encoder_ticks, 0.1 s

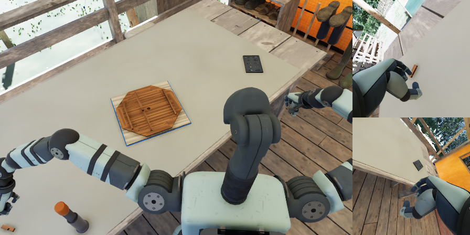R joints 147 59 41 115 52 -1 -47, 501 -287 152, 0 0 -100, 98 17 0, 17, tips 14 19 91, 14 60 91, 6 37 62, -8 34 55. L joints 145 57 -72 64 16 -45 61, 70 782 60, 7 -7 -100, 88 -47 9, 14, tips 14 -21 90, 14 -58 91, 5 -37 62, -8 -34 55. Torso joints 600. Base. Camera -213 113 994, 61 7 -79, 6 -100 -4
3719,2718,2517,3353,2644,2037,1508,17,14,19,91,14,60,91,6,37,62,-8,34,55,3697,2698,1231,2775,2235,1536,2740,14,14,-21,90,14,-58,91,5,-37,62,-8,-34,55,600,0,0,2048

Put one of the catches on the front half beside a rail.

3719,2718,2518,3353,2644,2037,1508,17,14,18,91,14,60,91,6,37,62,-8,33,56,3688,2733,1223,2757,2277,1520,2790,14,14,-21,90,14,-58,91,5,-37,63,-8,-34,56,600,0,0,2048
